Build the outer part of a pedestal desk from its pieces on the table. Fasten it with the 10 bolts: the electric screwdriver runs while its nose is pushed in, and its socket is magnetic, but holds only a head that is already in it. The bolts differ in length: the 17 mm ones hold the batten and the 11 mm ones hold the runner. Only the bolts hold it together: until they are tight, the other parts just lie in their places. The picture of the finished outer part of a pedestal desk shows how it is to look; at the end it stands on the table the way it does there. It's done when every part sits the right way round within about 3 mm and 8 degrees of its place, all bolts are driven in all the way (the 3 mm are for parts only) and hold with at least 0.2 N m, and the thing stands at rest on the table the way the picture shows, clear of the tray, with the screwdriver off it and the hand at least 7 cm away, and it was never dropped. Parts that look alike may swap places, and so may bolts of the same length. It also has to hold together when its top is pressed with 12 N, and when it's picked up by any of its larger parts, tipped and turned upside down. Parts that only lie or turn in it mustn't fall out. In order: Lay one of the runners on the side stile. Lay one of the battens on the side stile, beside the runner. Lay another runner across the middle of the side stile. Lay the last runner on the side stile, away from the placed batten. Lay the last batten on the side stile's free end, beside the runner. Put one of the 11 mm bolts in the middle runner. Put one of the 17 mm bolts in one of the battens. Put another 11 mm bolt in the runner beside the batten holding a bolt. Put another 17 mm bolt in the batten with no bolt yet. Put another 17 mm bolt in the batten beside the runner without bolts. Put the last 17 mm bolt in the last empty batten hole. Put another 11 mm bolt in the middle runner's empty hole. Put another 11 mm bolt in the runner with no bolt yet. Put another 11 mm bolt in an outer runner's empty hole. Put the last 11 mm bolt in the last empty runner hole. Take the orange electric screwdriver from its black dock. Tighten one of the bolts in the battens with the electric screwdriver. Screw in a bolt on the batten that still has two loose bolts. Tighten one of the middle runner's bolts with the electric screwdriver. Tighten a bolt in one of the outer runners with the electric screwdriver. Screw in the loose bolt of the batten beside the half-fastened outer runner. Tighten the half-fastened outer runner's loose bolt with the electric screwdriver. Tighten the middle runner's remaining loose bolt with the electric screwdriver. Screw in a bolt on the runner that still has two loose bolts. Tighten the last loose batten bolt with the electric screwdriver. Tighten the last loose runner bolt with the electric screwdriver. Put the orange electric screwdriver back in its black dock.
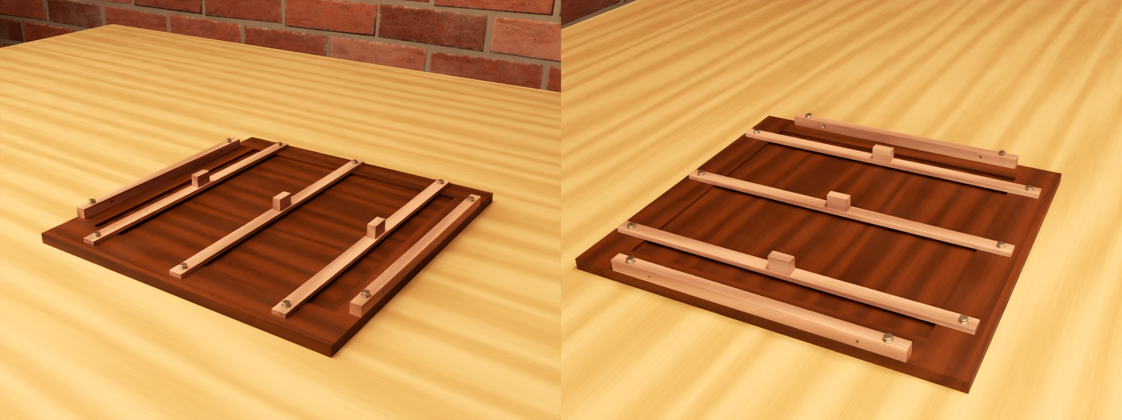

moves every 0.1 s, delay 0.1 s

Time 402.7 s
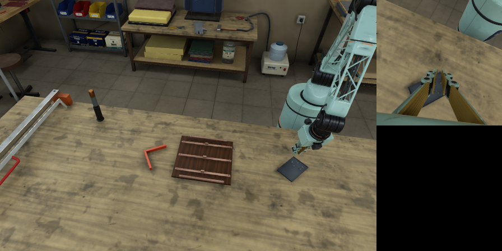C545 R645762465499595532600498509014e670579489

R501499497504499501500
R502500494508497501500
R504501493513496502500
R505504491517495503500
R505505491519494504500
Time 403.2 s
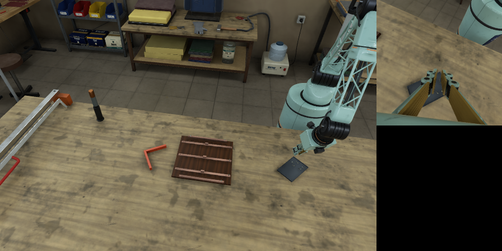C545 R647762462496589545599498513014e672586477

R504506491519493504500
R504507491519493504500
R505508492518494505500
R504510493518494506500
R504510495519493506500
